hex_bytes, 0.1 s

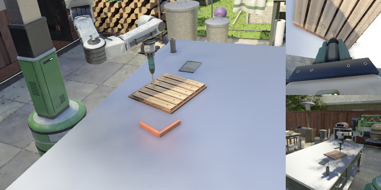R -22 648 1431, 0 100 0, -7 0 -100, 31. Base. Camera 1559, -5 50 87, 99 10 0

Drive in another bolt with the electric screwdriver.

8027FE80E800800800FFF800800800
